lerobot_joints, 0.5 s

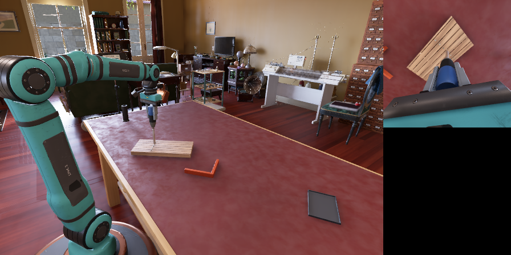R joints 3 -12 113 0 79 11, 527 -28 190, 1 0 -100, 25 97 0, 35. Base. Camera -397 -642 578, 85 36 -38, 39 -92 0
{"j1.pos": 3.4, "j2.pos": -12.4, "j3.pos": 113.0, "j4.pos": -0.1, "j5.pos": 79.2, "j6.pos": 10.7, "grip.pos": 32, "forward.pos": 0.0, "left.pos": 0.0, "turn_left.pos": 0.0}

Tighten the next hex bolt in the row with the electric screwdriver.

{"j1.pos": 3.5, "j2.pos": -12.3, "j3.pos": 113.4, "j4.pos": 0.0, "j5.pos": 78.7, "j6.pos": 10.6, "grip.pos": 23, "forward.pos": 0.0, "left.pos": 0.1, "turn_left.pos": 0.0}
